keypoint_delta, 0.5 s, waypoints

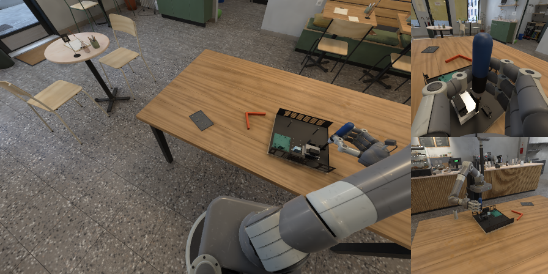R 627 607 414, -50 18 85, 86 0 51, 26, tips 0 -24 176, 30 24 177, 0 25 177, -30 24 178. Base. Head 12 56. Camera 788, 0 83 56, 100 0 0

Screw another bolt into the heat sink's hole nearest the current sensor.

R500505500512501508486501493t500523491i500489496m500488496r500485494 B500500500
